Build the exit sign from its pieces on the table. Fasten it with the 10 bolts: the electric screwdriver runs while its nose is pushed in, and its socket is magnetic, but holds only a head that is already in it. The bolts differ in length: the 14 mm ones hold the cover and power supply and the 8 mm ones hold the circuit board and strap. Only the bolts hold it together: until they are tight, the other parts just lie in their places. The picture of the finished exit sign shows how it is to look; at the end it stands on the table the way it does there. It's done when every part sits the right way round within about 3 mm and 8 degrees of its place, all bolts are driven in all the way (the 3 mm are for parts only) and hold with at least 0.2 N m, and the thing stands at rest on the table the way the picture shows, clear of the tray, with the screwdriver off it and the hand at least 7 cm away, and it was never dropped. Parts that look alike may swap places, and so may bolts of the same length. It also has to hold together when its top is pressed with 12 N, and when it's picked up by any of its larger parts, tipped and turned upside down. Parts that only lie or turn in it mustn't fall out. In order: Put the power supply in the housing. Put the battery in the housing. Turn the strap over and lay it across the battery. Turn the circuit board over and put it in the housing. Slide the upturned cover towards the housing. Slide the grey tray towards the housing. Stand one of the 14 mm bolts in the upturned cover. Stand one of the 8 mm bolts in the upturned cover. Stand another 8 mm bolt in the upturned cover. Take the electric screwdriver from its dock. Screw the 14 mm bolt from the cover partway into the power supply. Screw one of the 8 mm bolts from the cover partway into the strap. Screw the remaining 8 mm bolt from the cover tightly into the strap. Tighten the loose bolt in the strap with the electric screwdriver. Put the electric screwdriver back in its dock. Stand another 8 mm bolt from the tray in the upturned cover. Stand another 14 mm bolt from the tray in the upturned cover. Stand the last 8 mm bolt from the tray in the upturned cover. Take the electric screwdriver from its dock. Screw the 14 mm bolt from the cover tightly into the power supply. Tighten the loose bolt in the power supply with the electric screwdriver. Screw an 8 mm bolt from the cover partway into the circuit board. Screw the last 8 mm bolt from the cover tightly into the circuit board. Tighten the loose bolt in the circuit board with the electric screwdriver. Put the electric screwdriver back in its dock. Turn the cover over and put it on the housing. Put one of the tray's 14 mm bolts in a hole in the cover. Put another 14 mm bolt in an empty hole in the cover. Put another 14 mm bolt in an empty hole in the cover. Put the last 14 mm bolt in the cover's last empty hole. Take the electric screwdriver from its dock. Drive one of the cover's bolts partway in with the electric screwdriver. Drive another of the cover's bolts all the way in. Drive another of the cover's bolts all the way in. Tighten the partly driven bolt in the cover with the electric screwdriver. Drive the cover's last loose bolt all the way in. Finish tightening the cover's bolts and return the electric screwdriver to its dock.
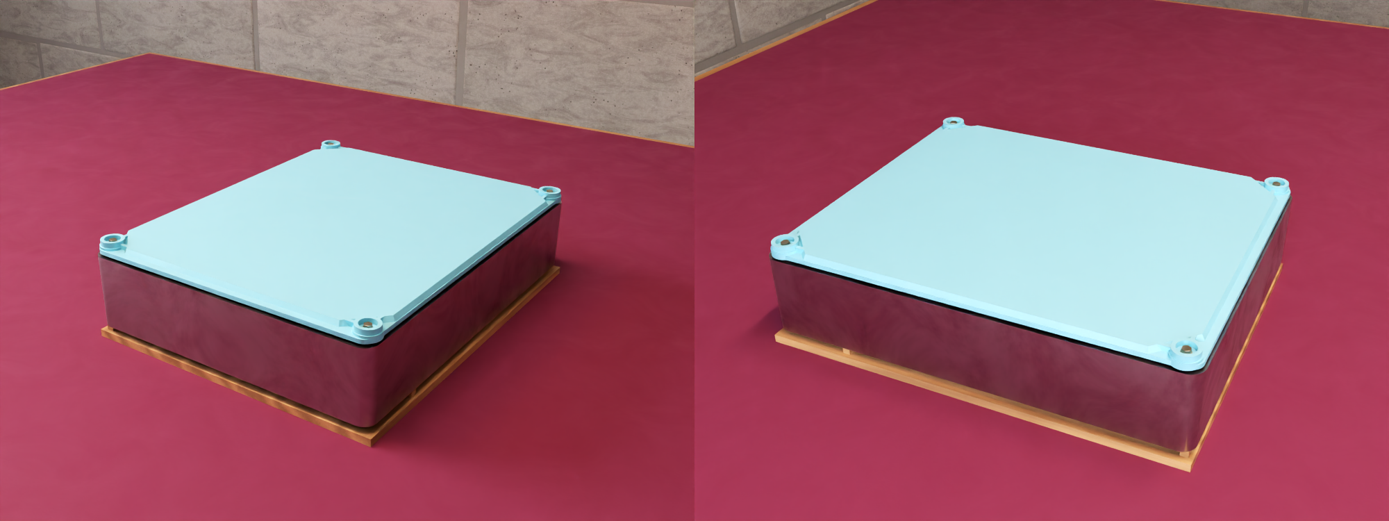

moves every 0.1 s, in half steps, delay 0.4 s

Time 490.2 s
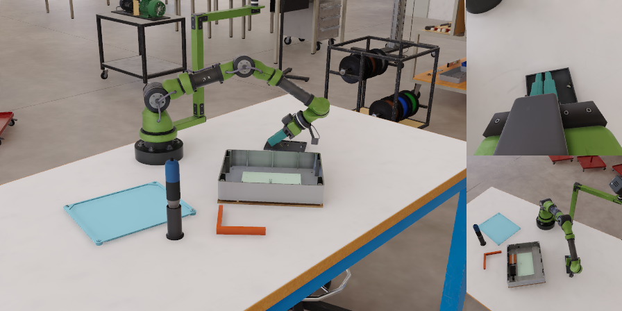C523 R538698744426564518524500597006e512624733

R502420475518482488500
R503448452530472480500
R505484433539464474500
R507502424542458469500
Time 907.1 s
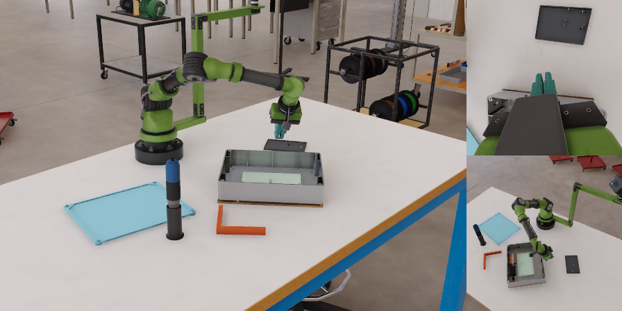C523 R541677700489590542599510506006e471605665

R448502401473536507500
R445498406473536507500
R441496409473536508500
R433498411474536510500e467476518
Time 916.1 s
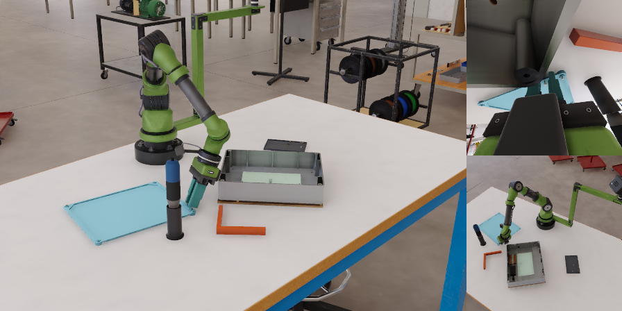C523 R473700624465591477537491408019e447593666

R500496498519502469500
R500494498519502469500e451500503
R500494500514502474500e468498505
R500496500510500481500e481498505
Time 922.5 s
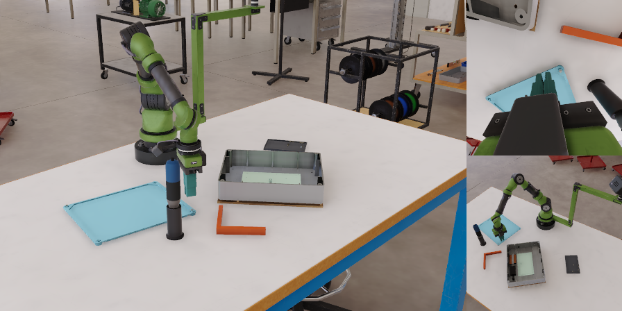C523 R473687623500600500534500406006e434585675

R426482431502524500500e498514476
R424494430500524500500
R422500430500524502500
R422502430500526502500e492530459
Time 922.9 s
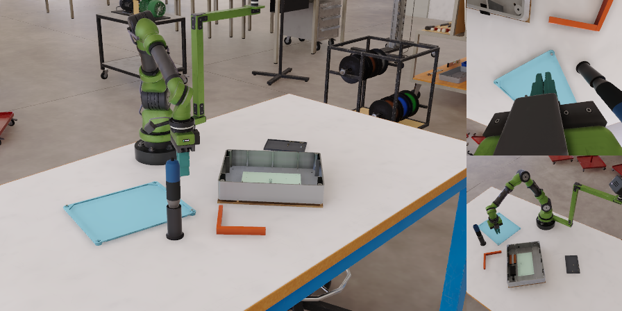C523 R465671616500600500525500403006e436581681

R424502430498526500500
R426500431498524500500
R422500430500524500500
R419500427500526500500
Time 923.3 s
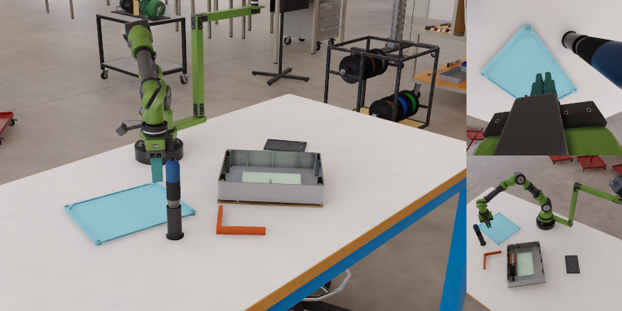C523 R448671601500600501506501400006e435587672

R421506428498526500500
R430518432498522500500
R449550449499516502500
R467580467498510500500
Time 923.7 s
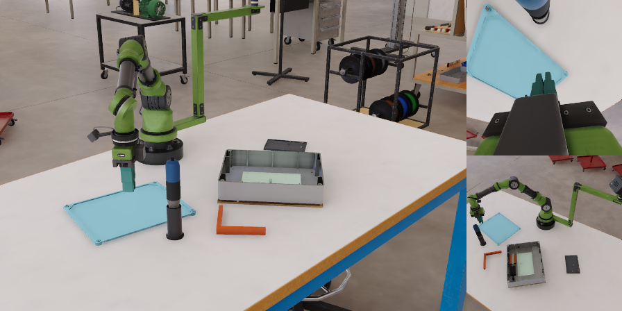C523 R432671586500600501487501401006e431599661

R483590481
R494584493
R500562498
R500538498
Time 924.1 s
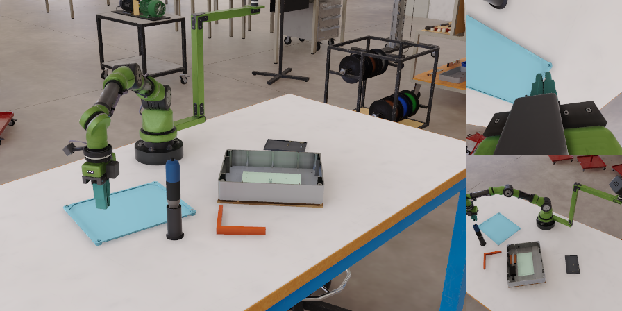C523 R421678575500600501476501403006e428612653

R500516498
hold
R500500500
hold
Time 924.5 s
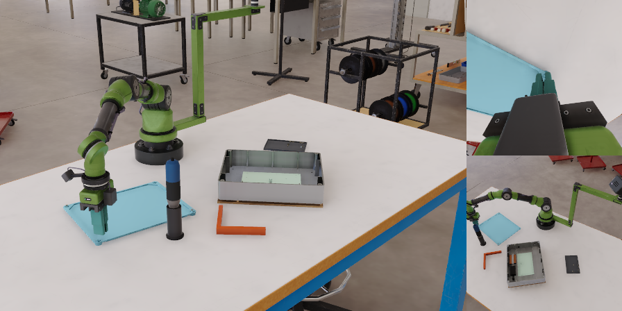C523 R419695574500600500475500403006e426620649

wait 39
R498502500
R496506501
R498508500
R500506500
hold
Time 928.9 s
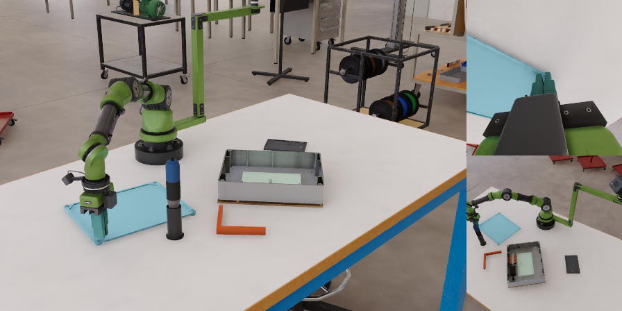C523 R419695574500600500475500403006e426621649

hold
hold
hold
hold
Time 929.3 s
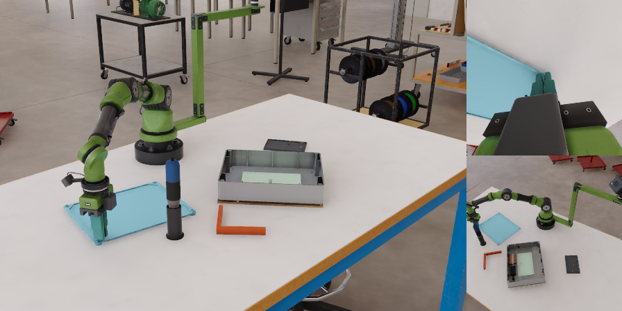C523 R419697574500600500475500403006e426621649

hold
R500502500
R500504498
R500506498
R498506500
R499506502
hold
R500504502
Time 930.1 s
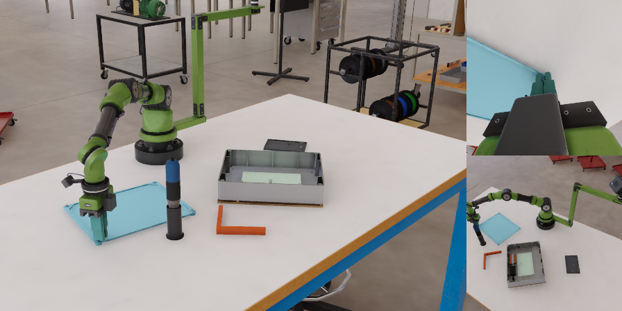C523 R419697573500600500475500403006e426622649

hold
R500504500
R500504500e510504498
R500506500
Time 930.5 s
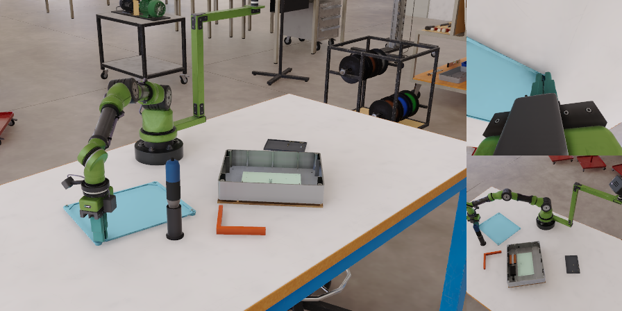C523 R419698574500600500475500403006e426622649

R502508500
R500500500
hold
hold
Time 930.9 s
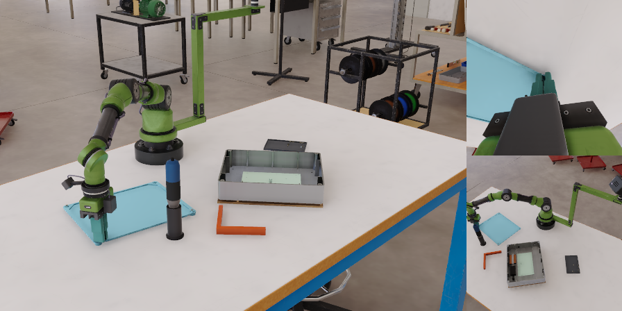C523 R419699574500600500475500403006e427622648

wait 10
R500500498
hold
R500502502
hold
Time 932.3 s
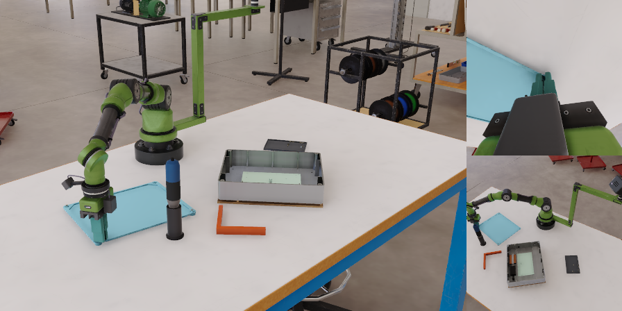C523 R419699574500600500475500403006e427622648

R499502502
hold
R500502500
hold
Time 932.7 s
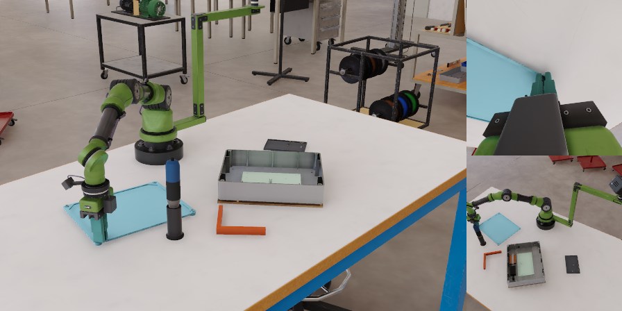C523 R419699574500600500475500403006e427622649

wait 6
R501500498
hold
R500500502
R499500502
R498500499
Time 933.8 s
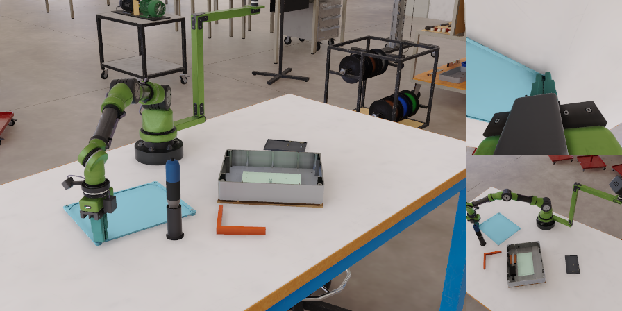C523 R419699574500600500475500403006e427622648

hold
R502500500
R500500502
R498500500
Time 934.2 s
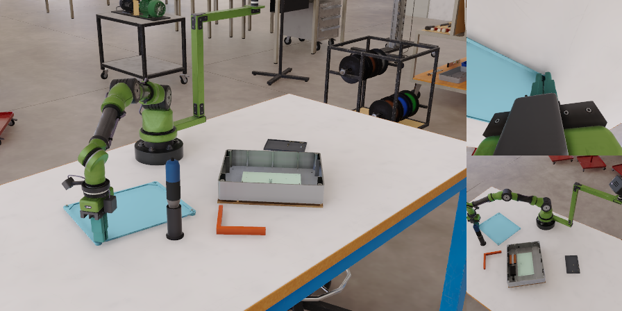C523 R419699574500600500475500403006e427622648

hold
R500500500
hold
hold
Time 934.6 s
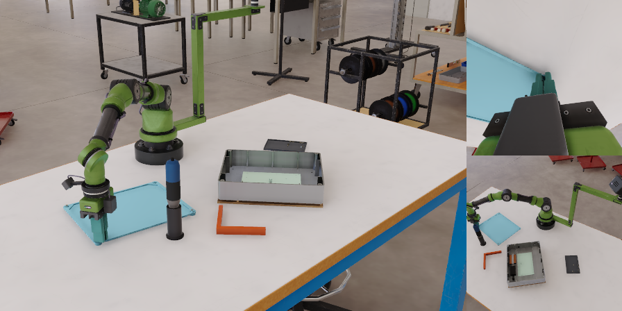C523 R419699574500600500475500403006e427622648

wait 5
R502500500
R504502499
R502502501
R499502502
R500500500
R500500498
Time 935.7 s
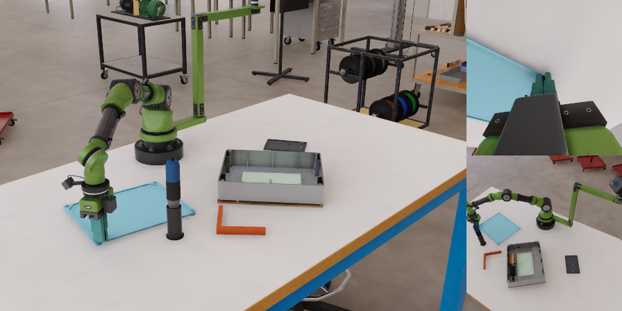C523 R419699574500600500475500403006e427622648

R502500500
R502500501
R498500500
R498500499
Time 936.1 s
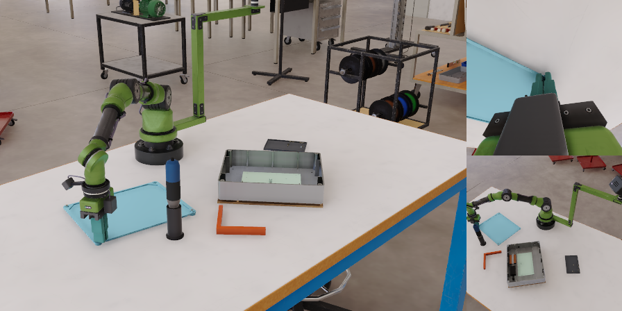C523 R419699574500600500475500403006e427622648

R498502499
hold
R500500500
R500500500
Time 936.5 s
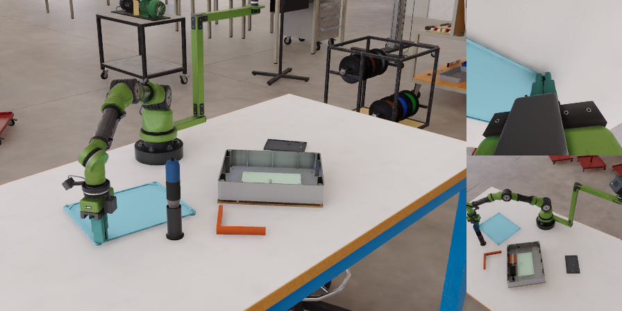C523 R419699574500600500475500403006e427622648

hold
hold
hold
hold
hold
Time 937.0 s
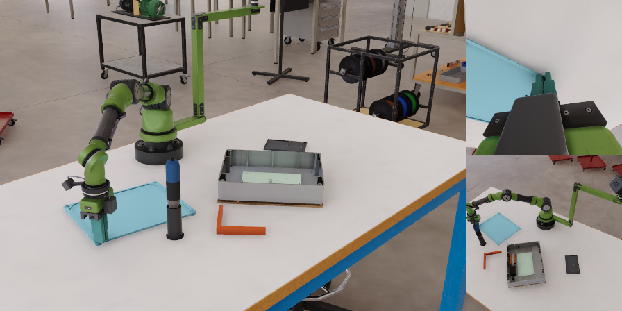C523 R419699574500600500475500403006e427622648

hold
R500502500
hold
R500504500
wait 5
R500502500500500500514
R500502500500500500507
hold
hold
hold
hold
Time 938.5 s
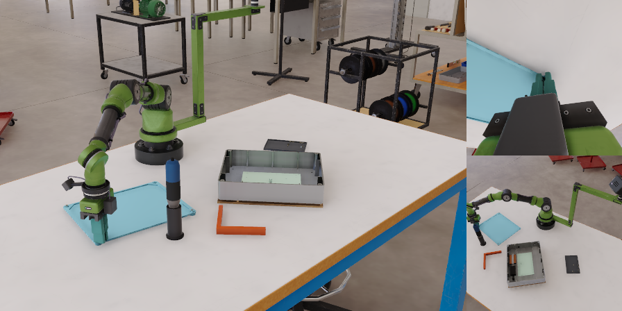C523 R419699574500600500475500403006e427622648

hold
hold
hold
hold
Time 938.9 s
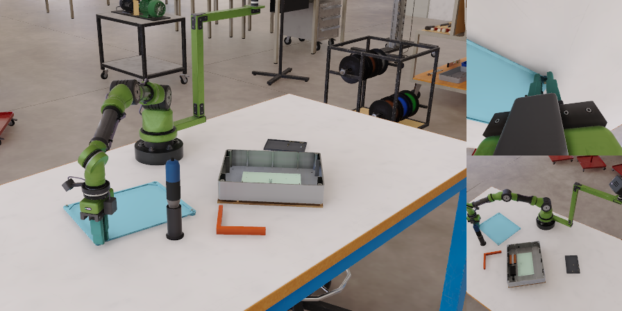C523 R419700574500600500475500403013e427622648

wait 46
R500490500
R502476501500500500540
R509458502500502498540
R518446506499502494540
R535436510497502488540
R553428516496502482540
R565424523492502477528e511430538
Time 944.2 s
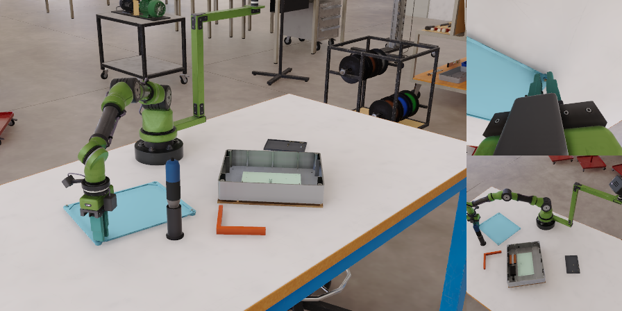C523 R419695574500600500474500403013e427620649

R569422529492504477500
R569420529494504477500e519434545
R571418528494504477500
R572420524494502477500
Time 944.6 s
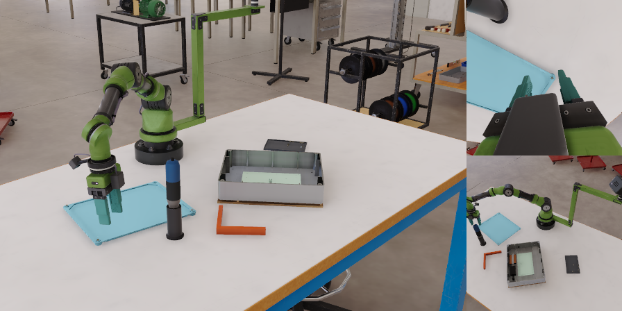C523 R430680577512599496473499404069e428607655

R571422520494502477500
R564430518493504479500
R558438517493504481500
R544452514496502484500
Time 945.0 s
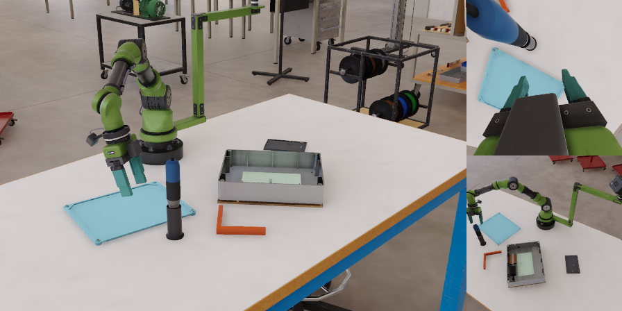C523 R445662583529595490470499405069e432594665

R531466509497500488500
R515480505
hold
hold
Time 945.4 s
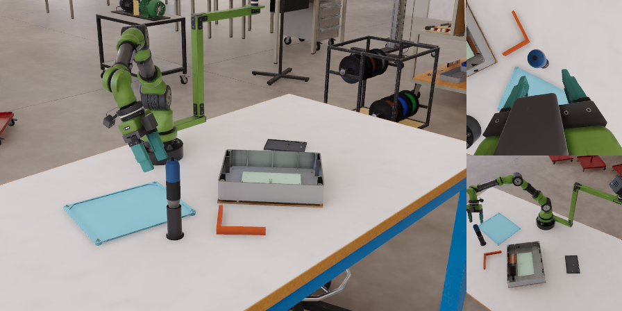C523 R457649587541590485467499405069e433587672

hold
hold
hold
hold
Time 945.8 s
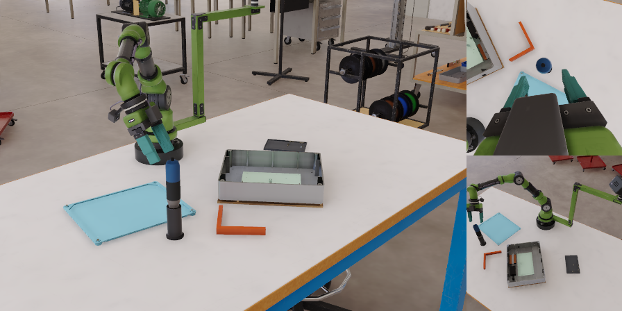C523 R459646587544589484468499405069e433587673

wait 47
R504506499500500500488
R510520498
R518536496
R523548492
R525554492
R527552492
R527548492
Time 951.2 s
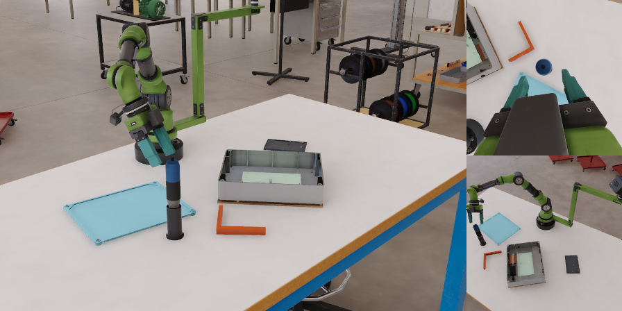C523 R461650587544589485468499405057e433587672

R520538491
R513526493
hold
hold
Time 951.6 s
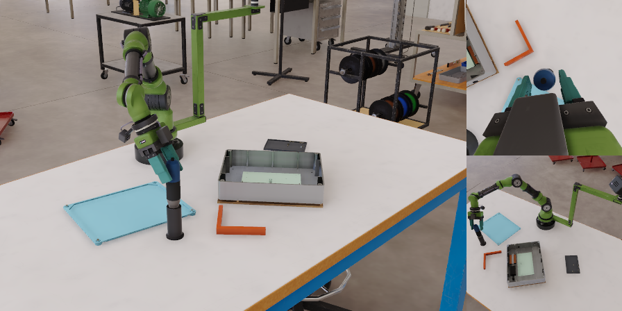C523 R467661585544589485468500405057e435591668

hold
hold
hold
R500500500500500500460
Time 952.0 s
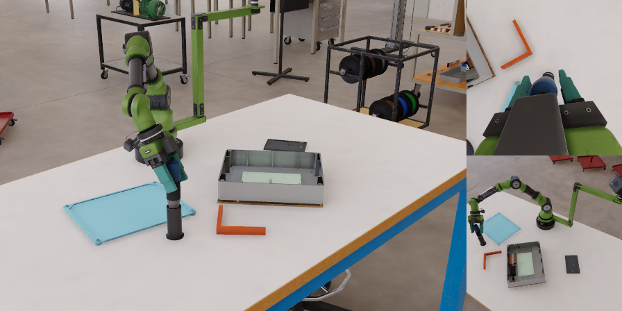C523 R469665584544589484468499405057e436592667

R500500500500500500460
R500500500500500500460
hold
R500500500500500500460
R500500500500500500490
R500500500500500500490
R500500500500500500490
hold
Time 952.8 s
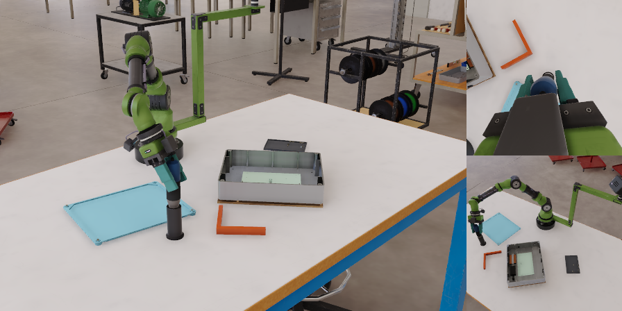C523 R469665584544589484468499405042e436592667

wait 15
R498488500
R497470503
R498446500
R500432498
R500428498
R498432500
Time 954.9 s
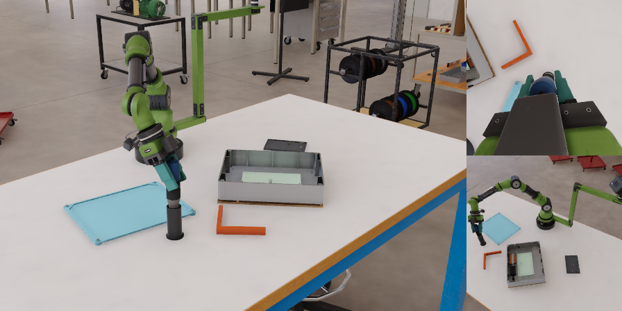C523 R468662584544589485468500405042e435591668

R500434502
R502436501
R507450513
R511468528
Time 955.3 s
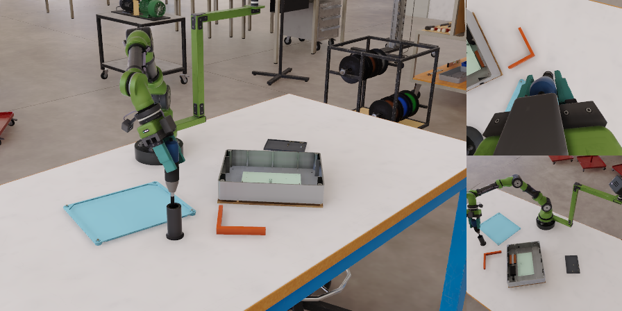C523 R468648584544589485468500405042e436589670

R520500549500496500500
R526532566500494500500
R529548577502494500500
R525550580502494500500
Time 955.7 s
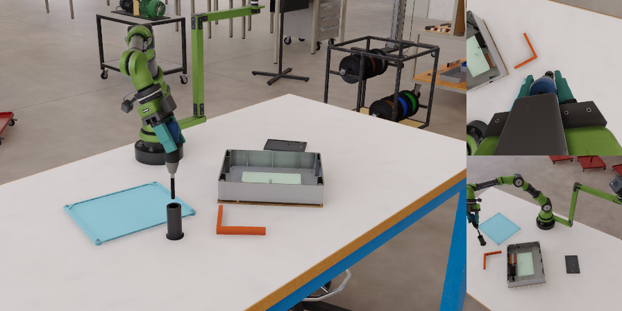C523 R469638587544589484467499405042e437586673

R522548577500494500500
R520544567
R515536544502496501500
R507530519
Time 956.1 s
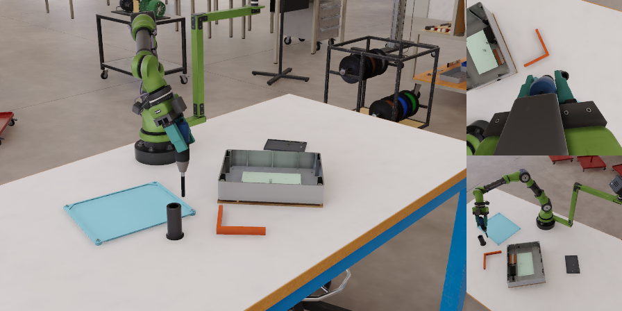C523 R475647603545588486472499404042e438579685

R503518503
R500506500
hold
hold
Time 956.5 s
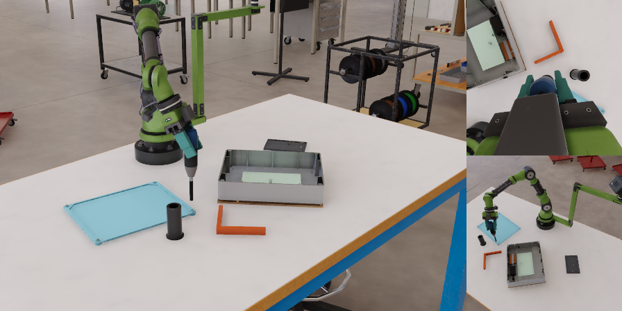C523 R479655612545589488474500403042e439576691

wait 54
R500500500
R500508502
R501516506
R499516506
R499512504
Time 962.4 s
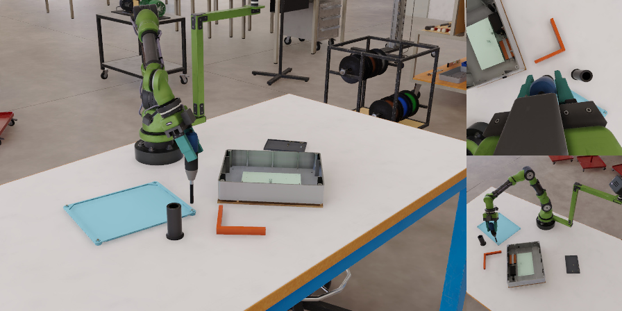C523 R479656612544589488474500403042e439577690

R499508504
hold
hold
hold
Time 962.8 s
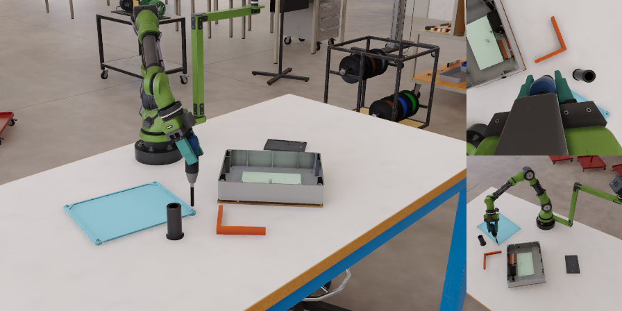C523 R479660613545589488474500403042e439577690

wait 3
R500504500
R500508502
R500508502
R500508502
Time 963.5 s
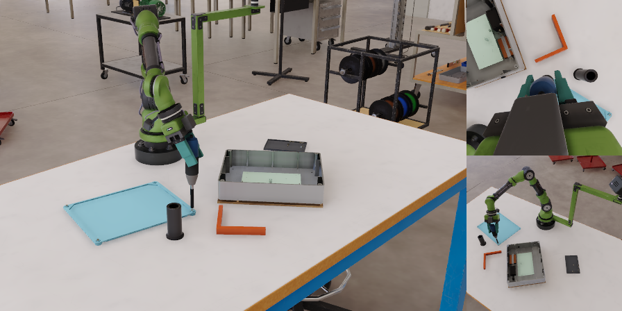C523 R479661614545589488474500403042e439577690

R500508502
R500510502
R500510502
R501512504
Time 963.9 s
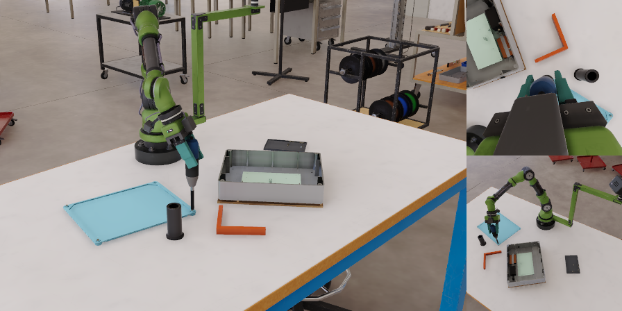C523 R479662614545589488474500403042e439577689

R499512506
R499512506
hold
hold
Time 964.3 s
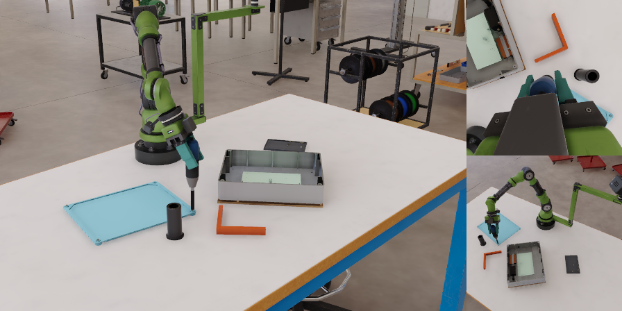C523 R479663614544589487474499403042e439577689

R500508502
hold
hold
hold
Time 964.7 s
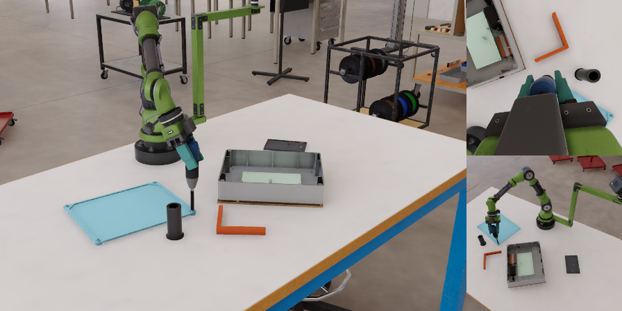C523 R479663614544589488474499403042e438577689

hold
hold
hold
R500506502
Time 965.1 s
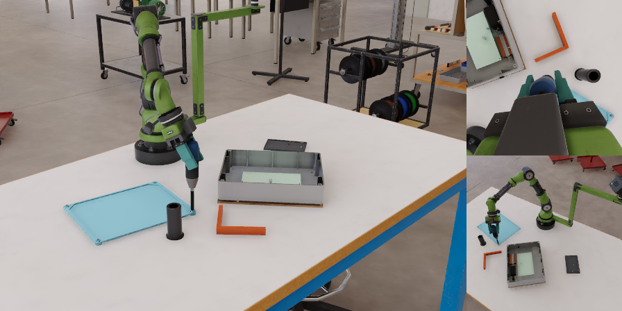C523 R479663614544589488474499403042e438577689

R500500500
R500494500
R502490500
R501486498
